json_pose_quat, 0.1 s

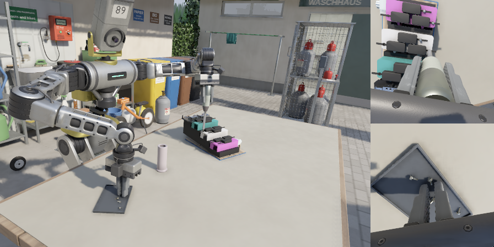R 435 -309 20, 0 -6 -100, 99 13 -1, 9. L 471 221 254, 15 -9 -98, -47 -88 1, 34. Base. Camera 963 -850 526, -46 83 -32, 86 51 7
{"right": {"position": [0.435, -0.309, 0.020], "rotation": [0.018, 0.659, 0.752, -0.021], "gripper": 0.009}, "left": {"position": [0.471, 0.221, 0.254], "rotation": [0.025, 0.966, -0.242, 0.085], "gripper": 0.034}, "base": [0.000, 0.000, 0.000]}

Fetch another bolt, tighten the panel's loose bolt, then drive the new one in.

{"right": {"position": [0.436, -0.309, 0.016], "rotation": [0.019, 0.659, 0.752, -0.020], "gripper": 0.010}, "left": {"gripper": 0.024}}
